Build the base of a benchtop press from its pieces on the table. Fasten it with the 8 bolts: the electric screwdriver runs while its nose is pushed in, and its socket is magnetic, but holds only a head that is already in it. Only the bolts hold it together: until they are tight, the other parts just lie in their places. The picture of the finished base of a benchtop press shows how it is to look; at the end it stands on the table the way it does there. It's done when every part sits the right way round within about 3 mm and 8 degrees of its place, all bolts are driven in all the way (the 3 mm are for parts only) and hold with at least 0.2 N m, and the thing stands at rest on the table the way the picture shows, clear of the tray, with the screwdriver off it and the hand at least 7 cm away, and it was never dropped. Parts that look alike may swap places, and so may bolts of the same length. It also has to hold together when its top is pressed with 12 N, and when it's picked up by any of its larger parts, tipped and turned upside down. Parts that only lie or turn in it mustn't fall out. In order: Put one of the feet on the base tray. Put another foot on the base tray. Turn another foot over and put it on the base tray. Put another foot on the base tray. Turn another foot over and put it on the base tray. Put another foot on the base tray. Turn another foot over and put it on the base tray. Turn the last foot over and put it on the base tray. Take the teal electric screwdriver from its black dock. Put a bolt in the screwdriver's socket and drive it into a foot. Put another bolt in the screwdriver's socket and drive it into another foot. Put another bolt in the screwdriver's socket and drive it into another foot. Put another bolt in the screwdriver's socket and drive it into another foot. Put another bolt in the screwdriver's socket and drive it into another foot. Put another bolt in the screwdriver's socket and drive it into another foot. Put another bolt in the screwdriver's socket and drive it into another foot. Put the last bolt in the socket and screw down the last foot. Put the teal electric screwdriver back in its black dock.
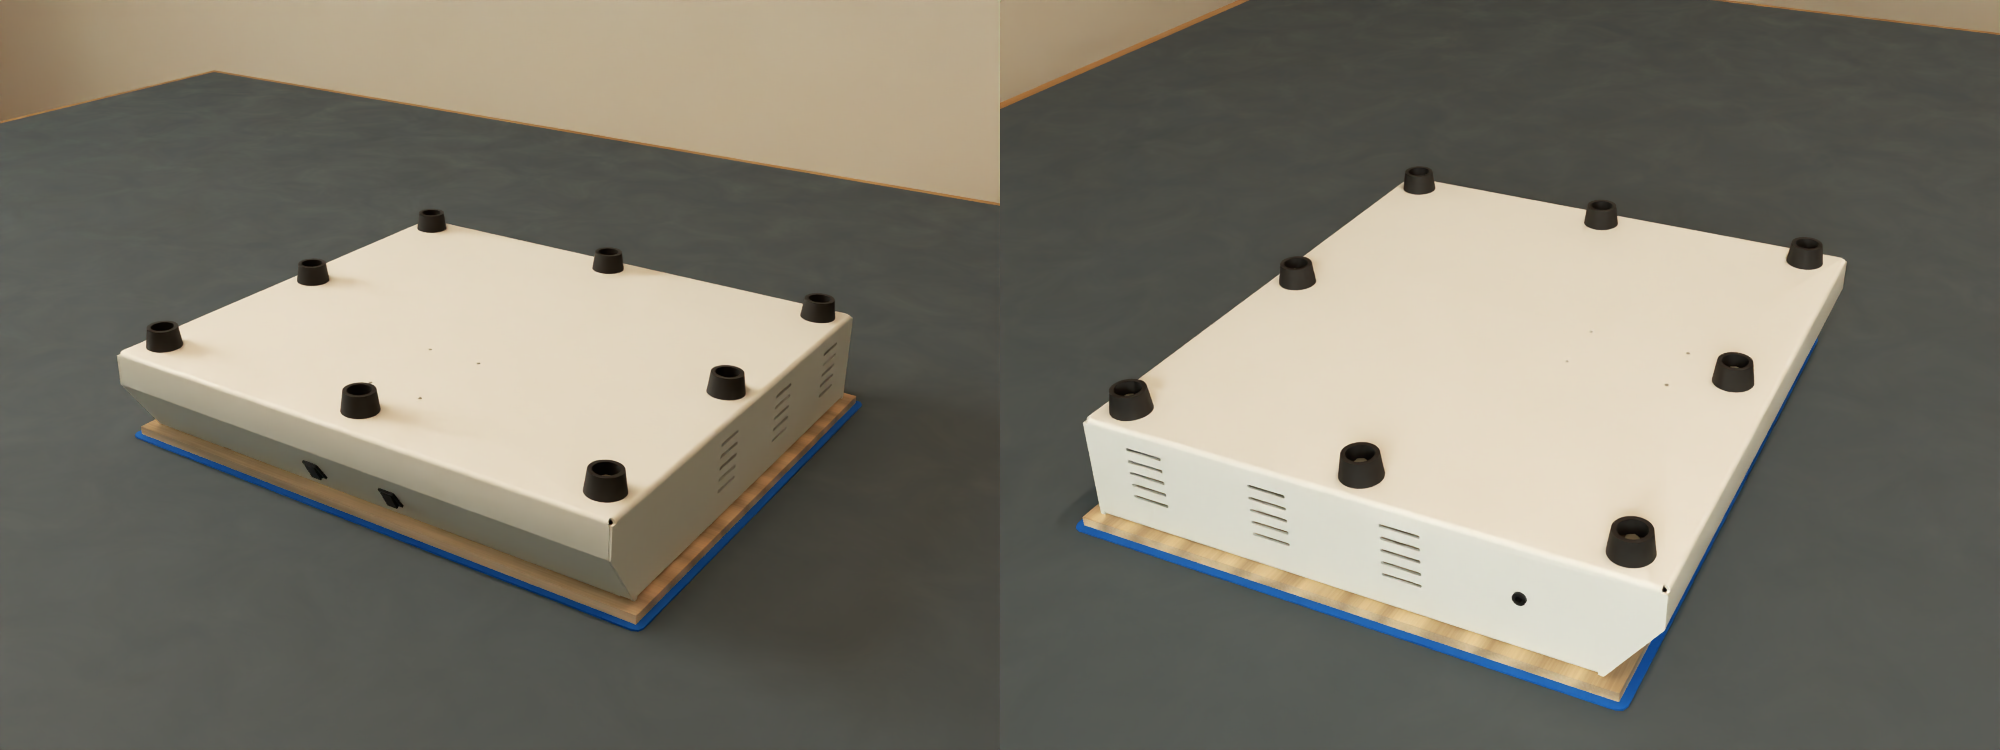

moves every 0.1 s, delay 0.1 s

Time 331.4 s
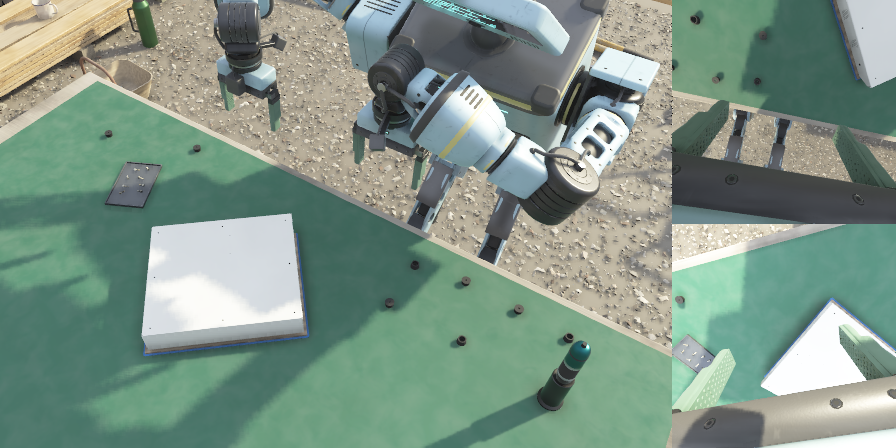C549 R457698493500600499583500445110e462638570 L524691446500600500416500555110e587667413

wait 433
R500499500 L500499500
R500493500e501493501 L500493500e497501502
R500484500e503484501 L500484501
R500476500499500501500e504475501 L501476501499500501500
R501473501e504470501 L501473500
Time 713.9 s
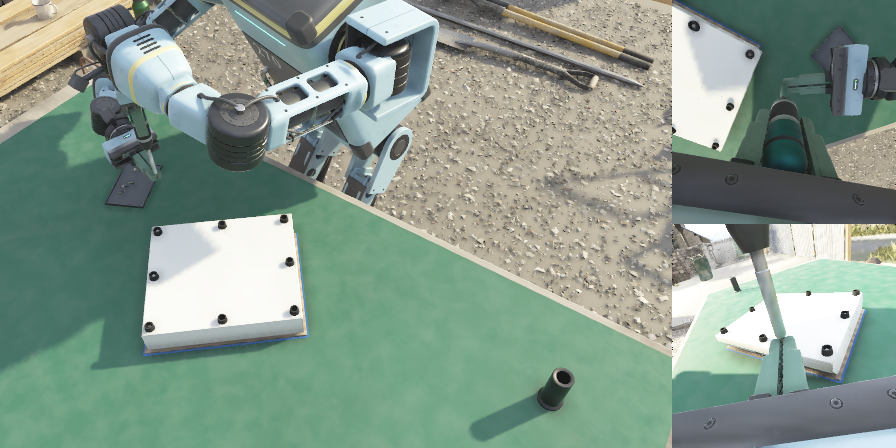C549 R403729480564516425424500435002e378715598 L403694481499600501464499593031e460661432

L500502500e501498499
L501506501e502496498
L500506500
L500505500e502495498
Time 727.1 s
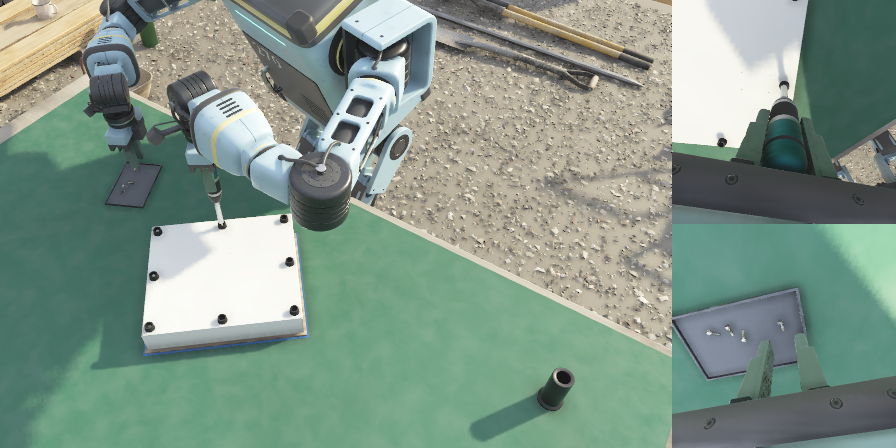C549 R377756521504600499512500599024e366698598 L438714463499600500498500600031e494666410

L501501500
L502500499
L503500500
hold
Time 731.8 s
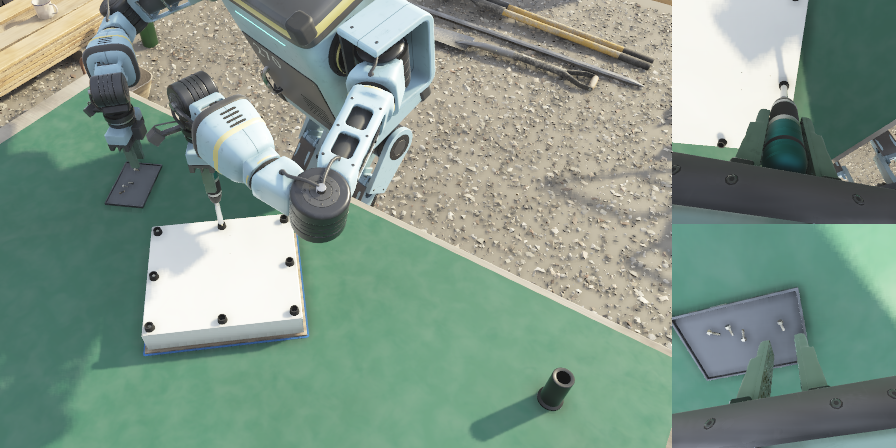C549 R377756521504600499512500599024e366698598 L438715462499600501498499600031e493681412

hold
R500500500 L502500500
L502500500
L500501500
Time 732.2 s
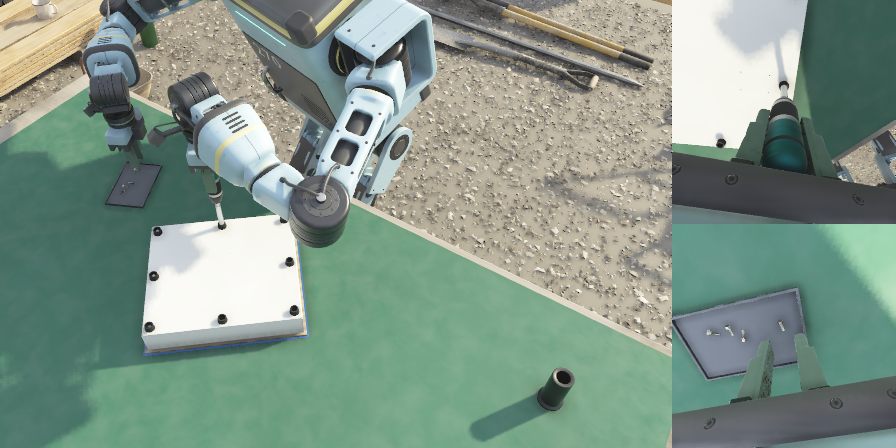C549 R377756521504600499512500599024e366698598 L438715462499600501498499600031e494681412

L498501499
L498500498
L499500499
L500500501
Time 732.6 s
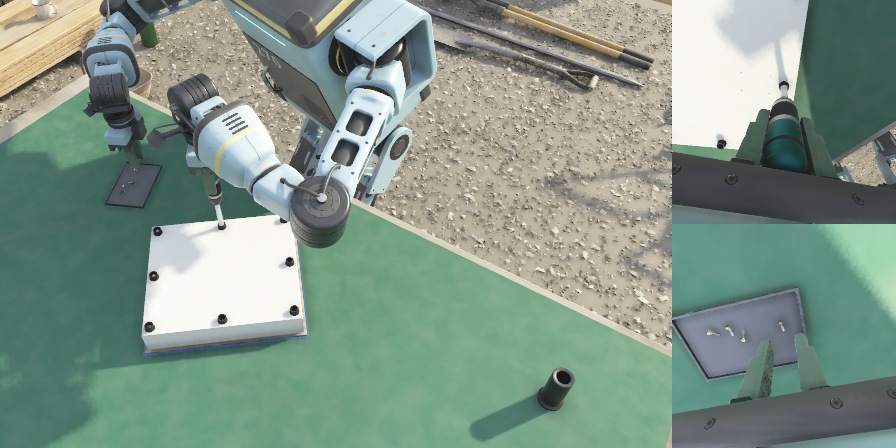C549 R377756521504600499512500599024e366698598 L438716462499600501498499600031e494681412

L500501502
L500501503
hold
L500500500
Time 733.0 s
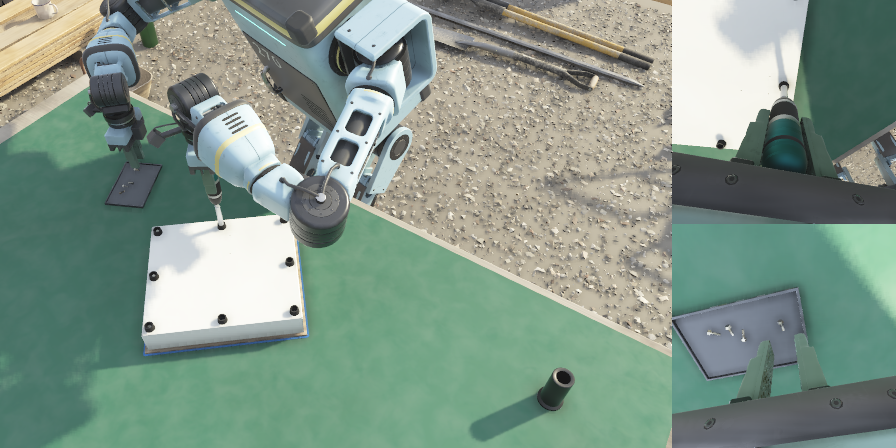C549 R377756521504600499512500599024e366698598 L438716463499600500498500600031e493681412

L501500498
L503500498
hold
L500500500
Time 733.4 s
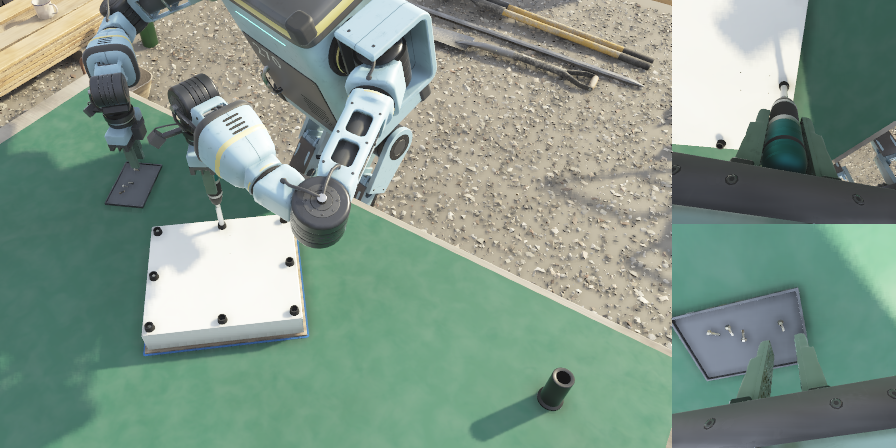C549 R377756521504600499512500599024e366698598 L438716462499600501498499600031e494682412

L498500500
hold
hold
hold
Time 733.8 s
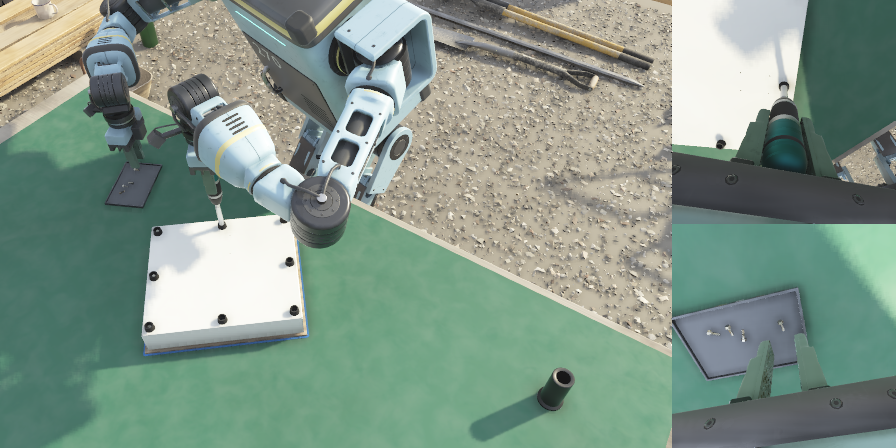C549 R377756521504600499512500599024e366698598 L438716462499600501498499600031e494681412

hold
Le498520507
hold
L500501500
L500503500
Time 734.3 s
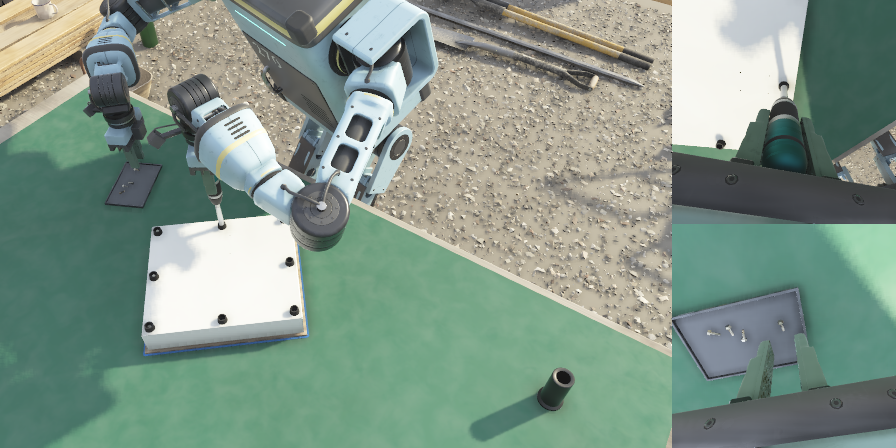C549 R377756521504600499512500599024e366698598 L438716462499600501498499600031e493687414

hold
hold
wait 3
L500503500
L500504500
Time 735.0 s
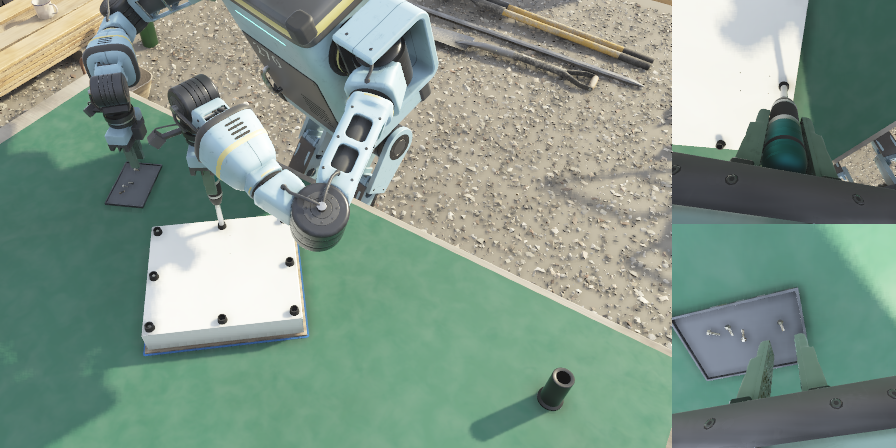C549 R377756521504600499512500599024e366698598 L438716462499600501498499600031e493687414

hold
hold
L500504500
hold
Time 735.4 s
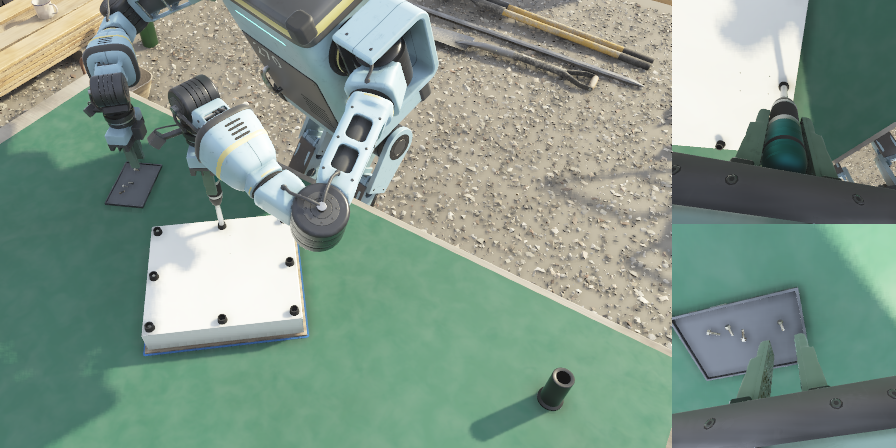C549 R377756521504600499512500599024e366698598 L438717463499600501498499600031e493687414

hold
hold
L500504500
hold
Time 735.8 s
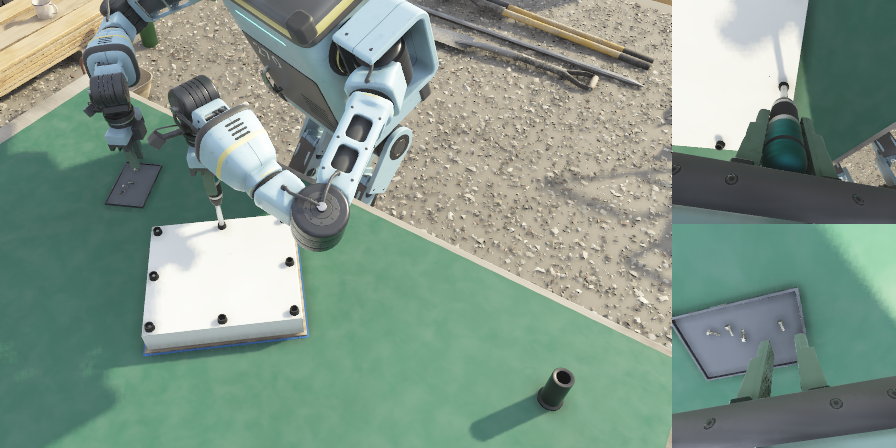C549 R377756521504600499512500599024e366698598 L438717463499600501498499600031e493687414

hold
L500504500
hold
hold
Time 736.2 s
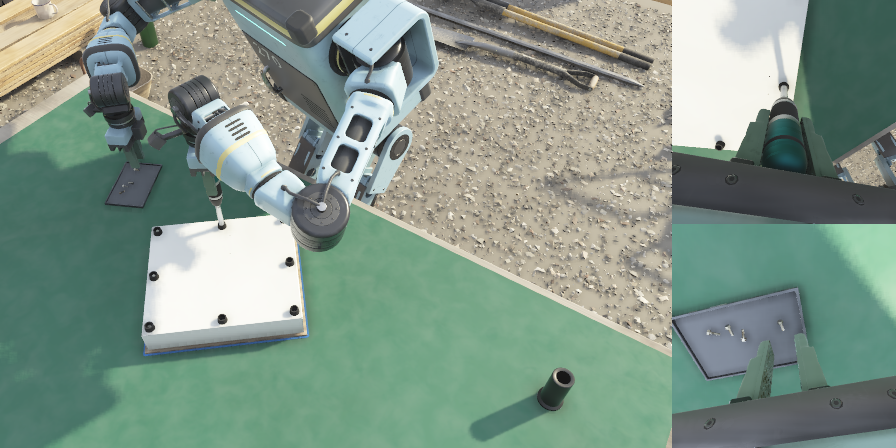C549 R377756521504600499512500599024e366698598 L438717463499600501498499600031e493687414

L500504500
hold
hold
L500504500
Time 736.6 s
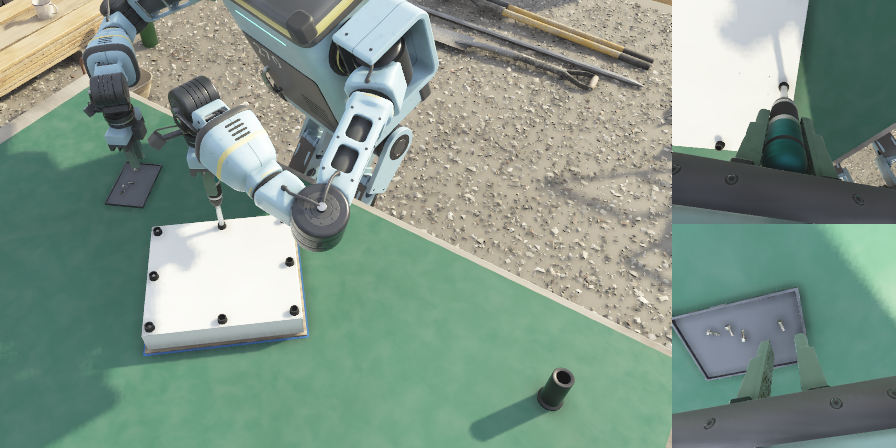C549 R377756521504600499512500599024e366698598 L438717463499600501498499600031e493687414

hold
L500504500
hold
L500505500
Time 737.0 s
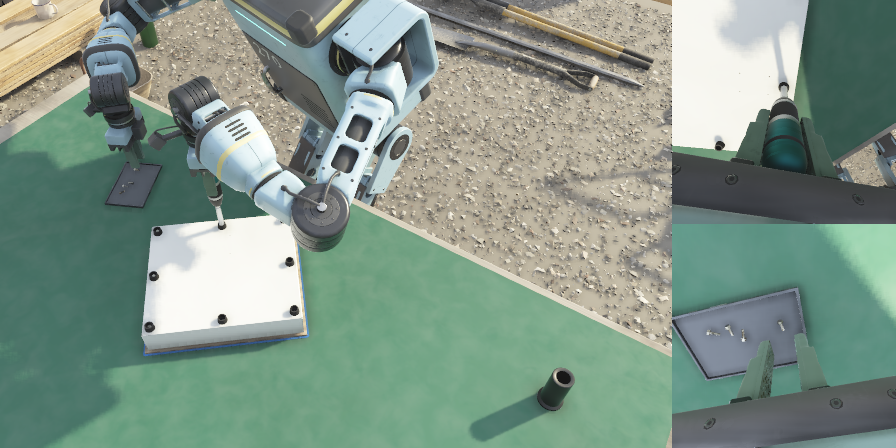C549 R377756521504600499512500599024e366698598 L438717463499600501498499600031e493687414

hold
hold
hold
hold
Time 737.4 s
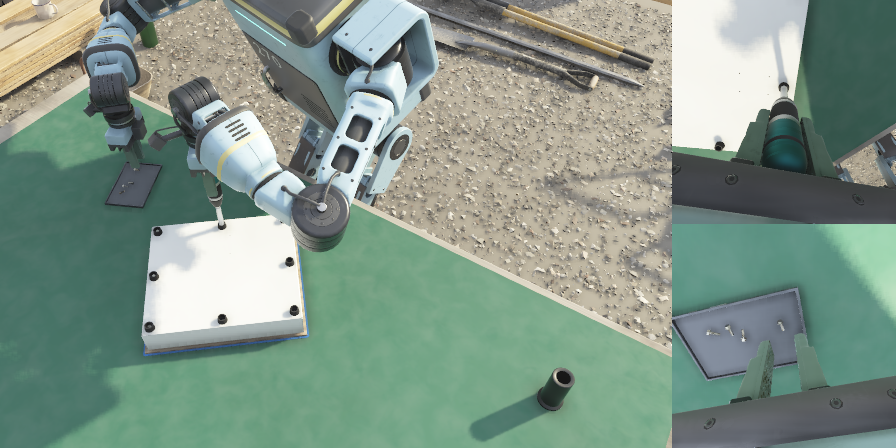C549 R377756521504600499512500599024e366698598 L438718463499600501498499600031e494688414

hold
hold
L500505500
hold
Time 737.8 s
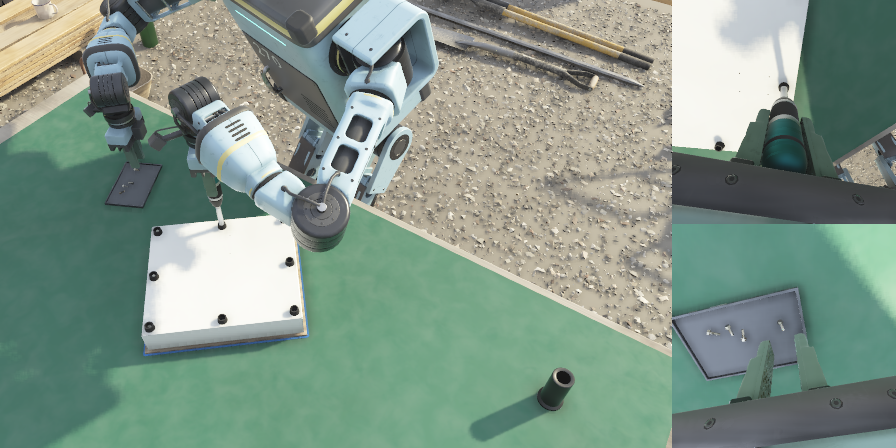C549 R377756521504600499512500599024e366698598 L438718463499600501498499600031e494688414

hold
hold
hold
hold
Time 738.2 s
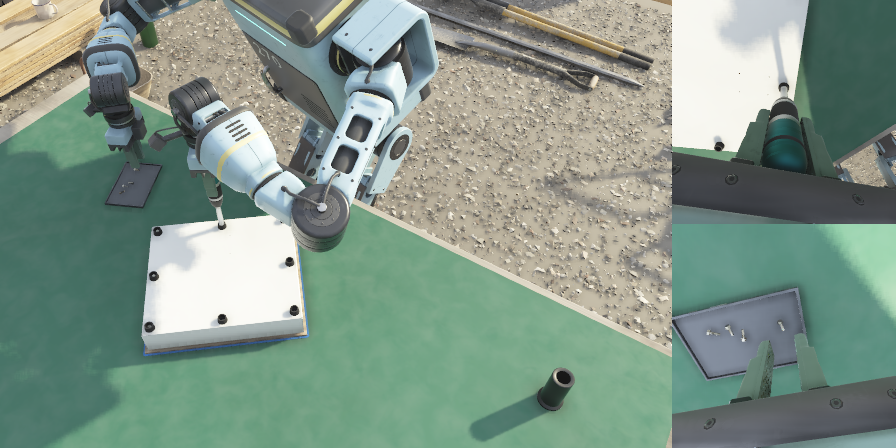C549 R377756521504600499512500599024e366698598 L438718463499600501498499600031e494688414

R500501500500500500488
R500505500500498500500 L500505499
R499511500500495500492
R499513500500495500500
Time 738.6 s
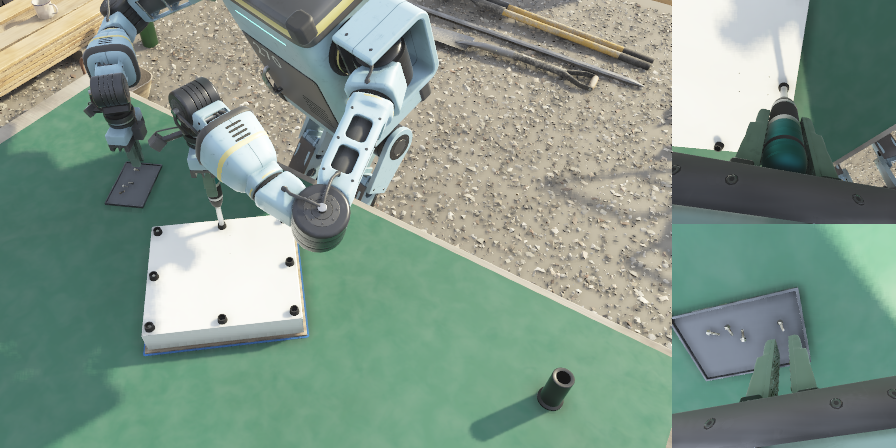C549 R377757521504600499510500599008e367699598 L438718463499600501498499600031e494688414

R500512500500497500500
R500510500500498500500
R500508500
R499505500
